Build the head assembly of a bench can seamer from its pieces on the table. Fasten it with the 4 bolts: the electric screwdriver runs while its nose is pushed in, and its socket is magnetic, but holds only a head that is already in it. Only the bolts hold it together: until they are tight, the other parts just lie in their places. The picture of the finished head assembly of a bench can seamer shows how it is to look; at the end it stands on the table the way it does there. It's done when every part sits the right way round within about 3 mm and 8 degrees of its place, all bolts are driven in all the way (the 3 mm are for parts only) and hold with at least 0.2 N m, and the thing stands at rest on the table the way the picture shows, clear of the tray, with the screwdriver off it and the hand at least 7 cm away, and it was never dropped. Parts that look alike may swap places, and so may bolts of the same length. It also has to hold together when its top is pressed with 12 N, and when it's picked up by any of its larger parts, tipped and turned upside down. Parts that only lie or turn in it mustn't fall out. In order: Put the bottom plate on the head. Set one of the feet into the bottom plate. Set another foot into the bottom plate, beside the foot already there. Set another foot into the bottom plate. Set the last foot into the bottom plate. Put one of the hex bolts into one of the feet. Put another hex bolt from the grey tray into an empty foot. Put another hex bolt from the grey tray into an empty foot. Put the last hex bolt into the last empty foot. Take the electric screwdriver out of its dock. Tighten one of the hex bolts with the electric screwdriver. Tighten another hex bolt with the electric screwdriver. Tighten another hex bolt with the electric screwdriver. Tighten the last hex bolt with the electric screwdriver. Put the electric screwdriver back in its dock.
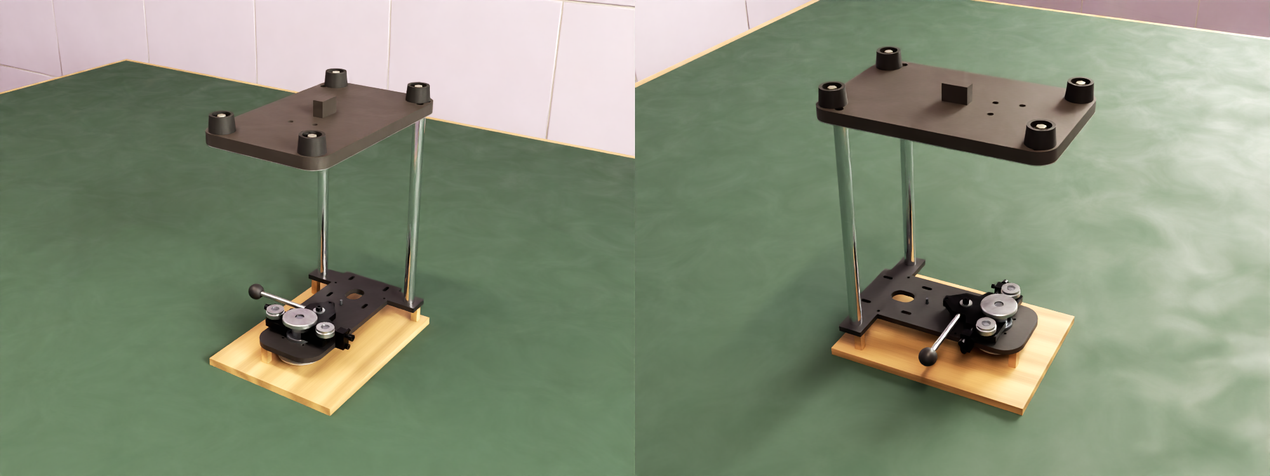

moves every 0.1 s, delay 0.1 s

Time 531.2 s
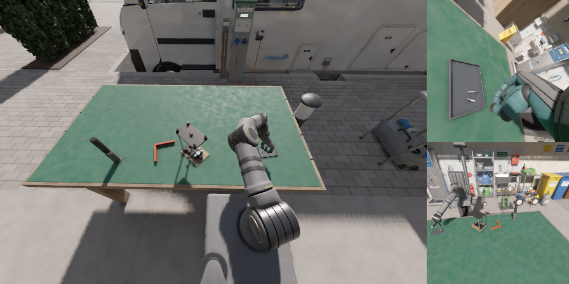C555 R585687364490599489574500433000t515534590i516543592m505536559e531604325 E501555

R529518513509487494500
R521516509507491495500
R514512507505493497500
R508509504503496498500
R504505502
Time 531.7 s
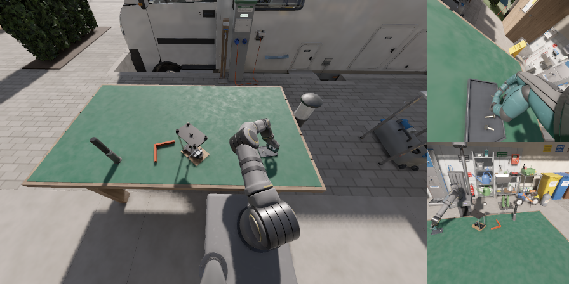C555 R588695368499600499584500446000t515534590i516543592m505536559e525609325 E501555

R502503501
hold
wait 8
R500500499
R500501499
R500502499
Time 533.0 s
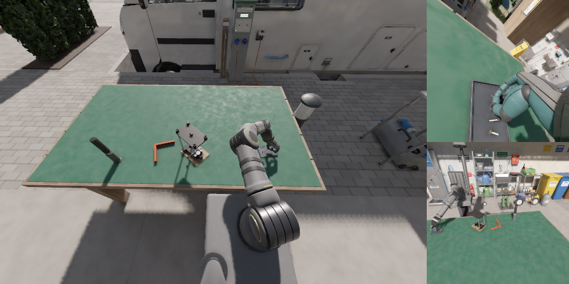C555 R589696369500600500585500447000t515534590i516543592m505536559e525610325 E501555

R500504500
R500505500
R500506500
R500505499m500500501
R500504499t500498500i500503500m500500502
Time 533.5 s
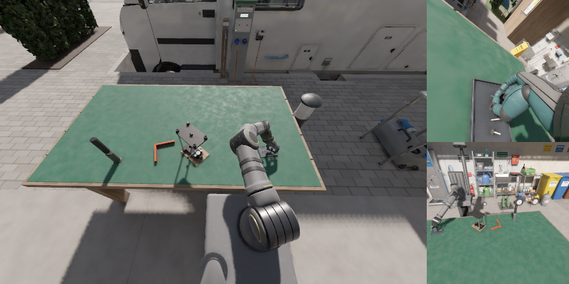C555 R589698369500600500585500447000t515534590i516543592m505536559e525611325 E501555

R500503499t499496501i499505500m500500503
Ri499505500m500500503
R500501500
hold
R500499500t500499500
R500497500
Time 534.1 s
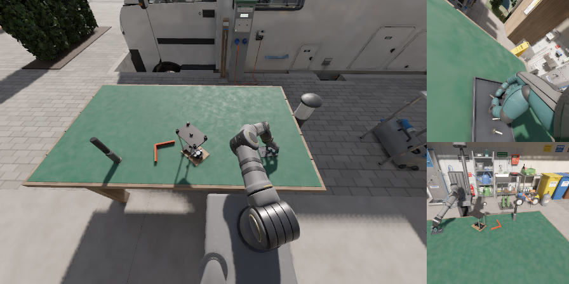C555 R589699369500600500585500447000t514530591i515549592m505536562e525612325 E501555

R499494498
R498492496
R497489493
R496488491
R495489491
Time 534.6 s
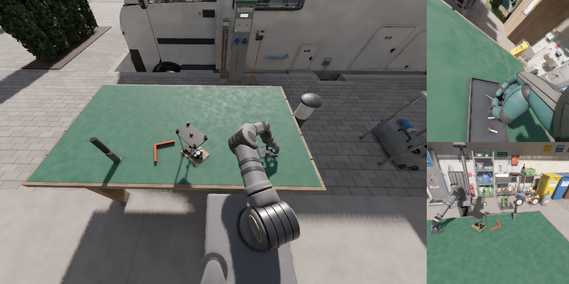C555 R588696367500600501585500447000t514530591i515549592m505536562e524610325 E501555

R496492492
R497495495
hold
hold
hold
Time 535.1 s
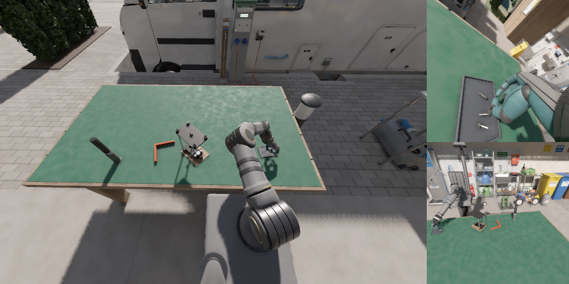C555 R595693365500600500585500448000t514530591i515549592m505536562e529606324 E501555

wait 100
R501501501
R501502502500498500500
R502505505500497500500
R504508507501495500500
R505511507501494500500
R505512507500494500500
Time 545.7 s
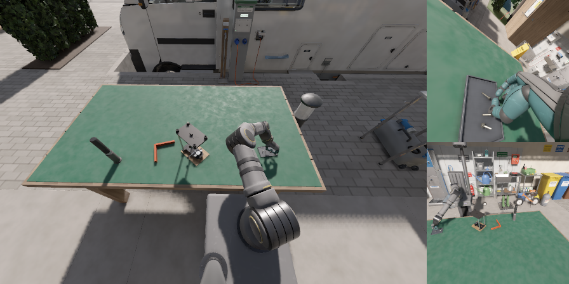C555 R595695367500600501587500450000t514530591i515549592m505536562e529607325 E501555

R503511505500495500500
R502508503
hold
R501502501
hold
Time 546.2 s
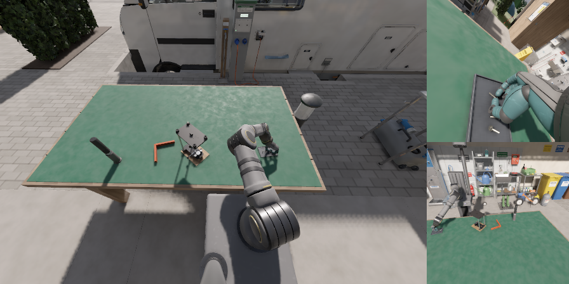C555 R596698369500600501589500455000t514530591i515549592m505536562e531609325 E501555

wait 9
R500500500
R500501500
hold
hold
Rt500501500i500499500
Rt500505500i500495500
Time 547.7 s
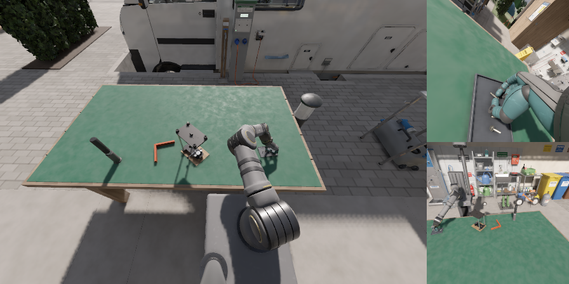C555 R596699369500600501589500455000t514530591i515549592m505536562e531610325 E501555

hold
R501501500t500505500i500495500
Rt500500499i500499500
Rt501501498i501498498m500500499
Rm500500498
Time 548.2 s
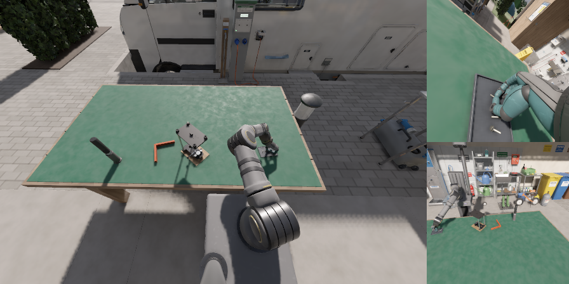C555 R596699369500600501589500455000t514534591i516545592m505536562e531610325 E501555

Rt501503499m500500497
Ri500498500
Rm500500497
hold
Rt500502499i500498499
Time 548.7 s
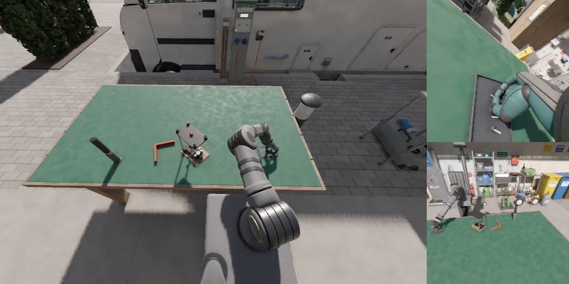C555 R596699369500600501589500455000t515534590i516544592m506536559e531610325 E501555

hold
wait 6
Re505494501
hold
R500501500
hold
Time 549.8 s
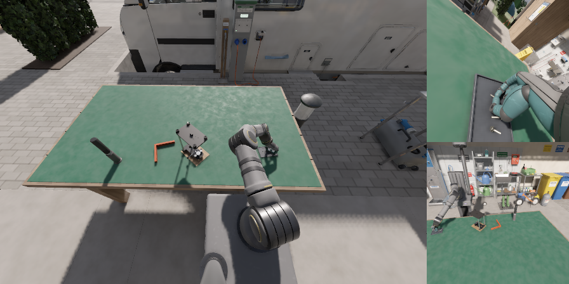C555 R596700369500600501589500455000t514533590i516544591m506536558e532610325 E501555

R500500500
R500499500
R500497500
R500495500
R500492500
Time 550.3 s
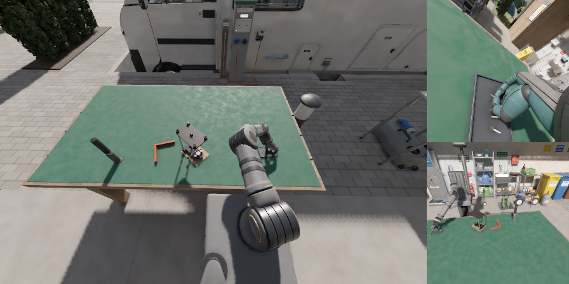C555 R588700368500600501589500455000t514534590i516544592m506536558e524610325 E501555

R500492499
R500493499
R500495500
hold
R501498500
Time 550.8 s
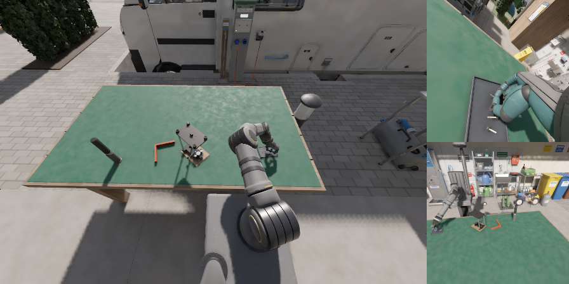C555 R596697369500600501589500455000t514534590i516544592m506536558e532607325 E501555

hold
hold
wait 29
Rt501501500
hold
hold
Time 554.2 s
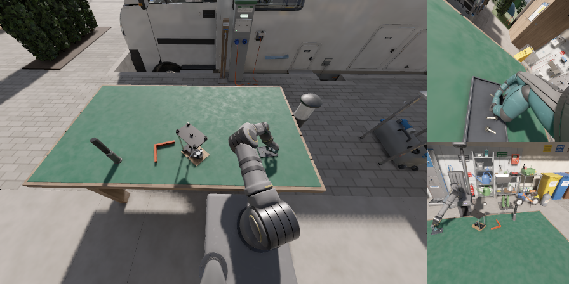C555 R596697369500600501589500455000t515533590i516544592m506536558e532607325 E501555

hold
hold
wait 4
R500499500t500501500
R499497500
R497495499499501500500
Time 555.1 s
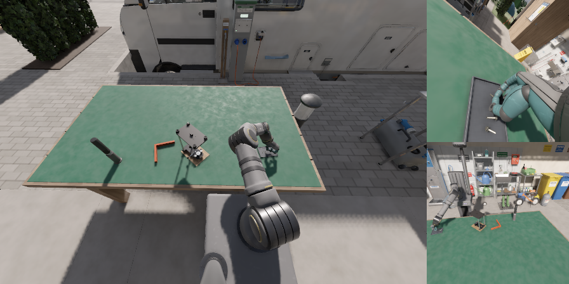C555 R588697368500600501589500455000t515533590i516544592m506536558e524608325 E501555

R493492499498503501500
R488489498497505502500m500500501
R482487497496507503500
R476484497495510504500
R471482496494512505500
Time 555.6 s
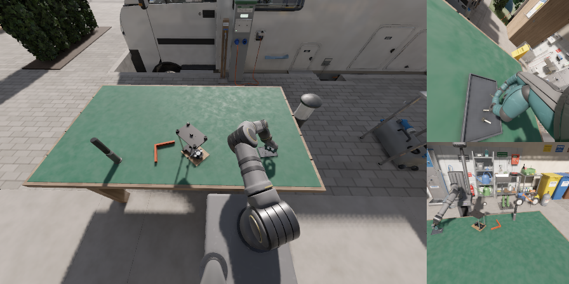C555 R584694367498600498587501450000t515533591i516544592m506536559e523606325 E501555

R467481496493514507500
R464481495493515508500
R461481494492516508500
R460481493492516509500
R459481493492517509500
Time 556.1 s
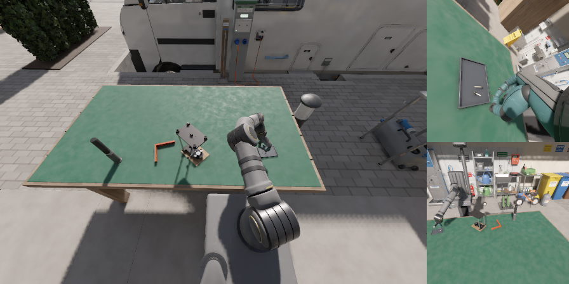C555 R578686366488599490576503435000t515533591i516544592m506536559e530602324 E501555

R459480492493517510500
R458479492493518511500
R457478492493518511500
R456477492493518512500
R455477493494519512500
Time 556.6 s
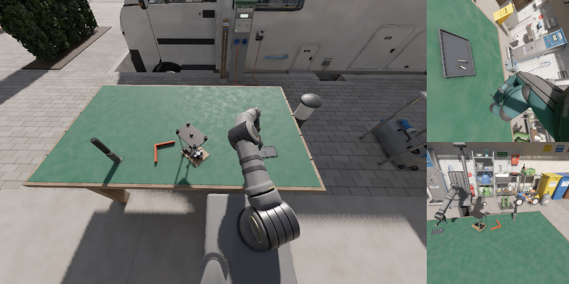C555 R561678363472595486558505419000t515533591i516544592m506536559e530598324 E501555

R455478492495519513500
R455479492496519513500t499501499
R455479491496519514500
R454479491497519514500
R454478491497518514500
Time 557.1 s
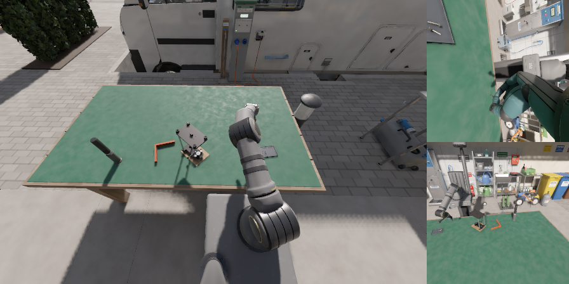C555 R543670360454588490535507407000t515533590i516544592m506536559e530591322 E501555

R453478491498518513500t500501500
R453478491499518513500
R454477491499519513500e492474485
R454478490500518514500
R454478490501518514500
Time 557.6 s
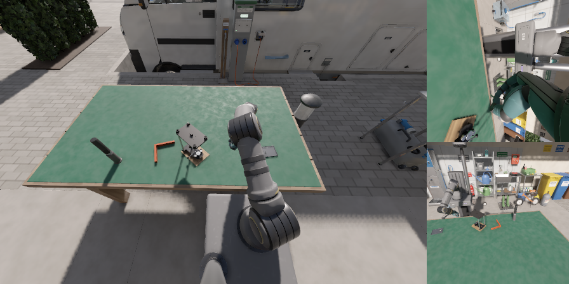C555 R524661357438579502509510401000t514534590i516544592m506536559e528582318 E501555

R453479490502518514500
R453479490502518513500
R453479489502518513500
R453480489503518513500
R454480488504518512500
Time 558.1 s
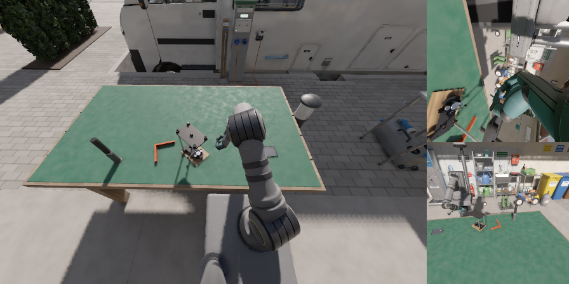C555 R505653353428566520483512402000t514534590i516544592m506536559e526571310 E501555

R454480488505517512500
R457481489505516511500
R459482490505515510500e497480474
R464486492505514509500
R469490494504512508500
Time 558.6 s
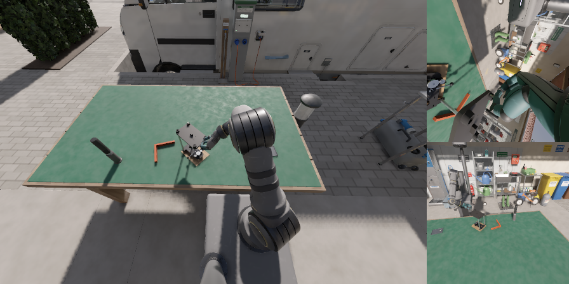C555 R488645350426553541460514409000t514534590i516544592m506536559e525561300 E501555

R477495496504509506500
R484498497503506504500
R490501498502504502500
hold
R498502500500501501500
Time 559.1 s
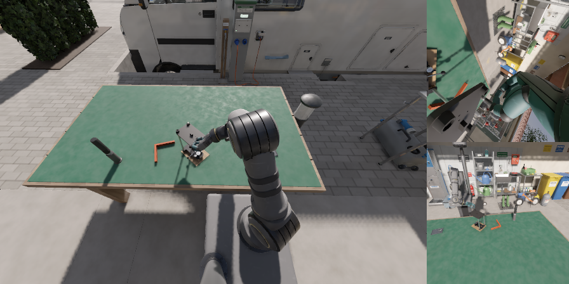C555 R480643349428546551450515415000t514534590i516544592m506536559e524558295 E501555

hold
hold
hold
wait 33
Ri500499499
hold
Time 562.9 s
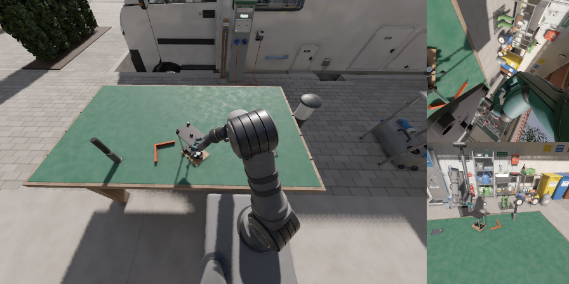C555 R479644349428546551449514415000t514534590i516544592m506536559e524558295 E501555

hold
hold
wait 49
Rt501500500
hold
hold
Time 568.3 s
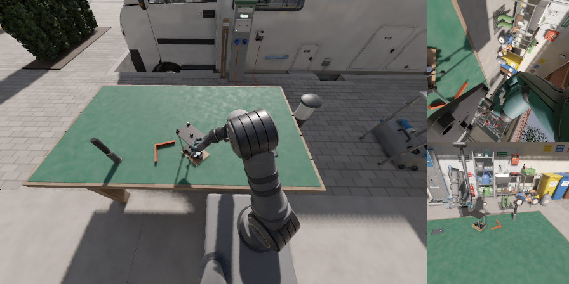C555 R479644349428546551449514415000t515534590i516544591m506536559e524558295 E501555

hold
R501501500
R501502500
R500504501
R499506501
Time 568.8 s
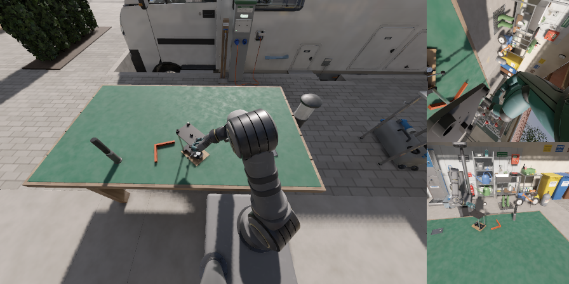C555 R479644349428546551449514415000t515534590i516544591m506536559e524558295 E501555

R499506501
R498504500
R498502500
R498500500t499501500
R498500500
